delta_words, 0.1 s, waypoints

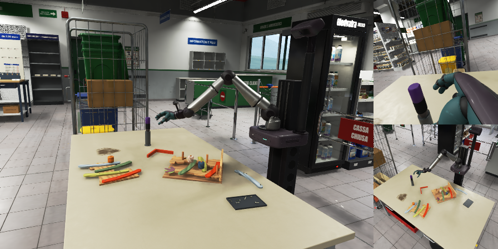R -190 383 1814, -81 57 -12, -30 -24 92, 70, tips 15 4 124, 24 90 125, 6 90 125, -10 40 66, -21 39 59. Base. Camera 573, 1 22 98, 100 -3 0

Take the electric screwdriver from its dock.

R left 21 down 9 away 4 tipnear 8 cw 8 tipleft 3 open 1t500500500i499500500m500499500r500500500l501500499 B500499500
